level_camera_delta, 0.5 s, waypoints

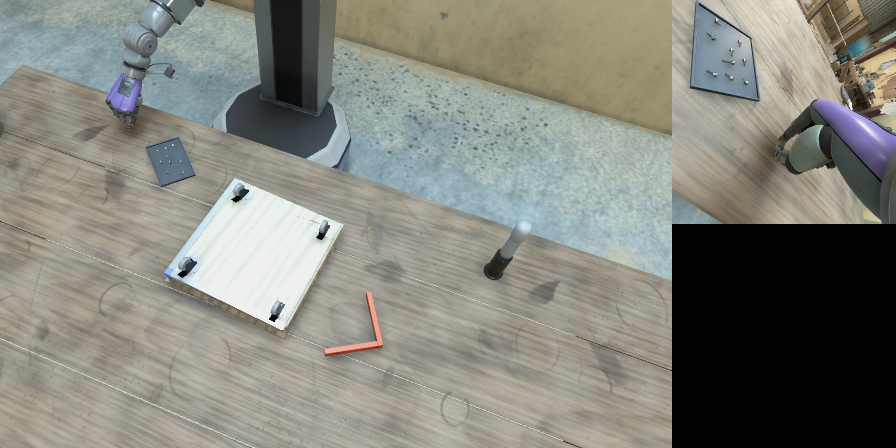R -519 1076 999, -21 97 7, -28 1 -96, 0, tips 16 41 122, 16 64 122, 7 33 70, -8 29 64, -17 31 57. Base. Camera 1107, 5 85 53, 100 -5 0

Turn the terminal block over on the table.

R514511497506500523501t501509496i501494499m500500500r500500499l500500501 B500500500
